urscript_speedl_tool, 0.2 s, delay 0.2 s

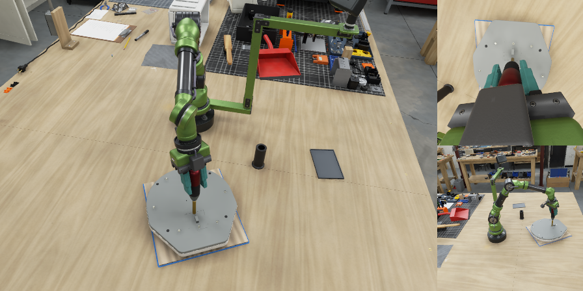R -32 704 553, 14 96 -23, -85 0 -53, 37. Camera 896, 3 70 71, 100 -5 0

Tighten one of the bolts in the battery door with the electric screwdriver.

speedl(in_tool([0.002, -0.002, -0.010, 0.00, 0.00, 0.00]), a=5)
rq_move(181)
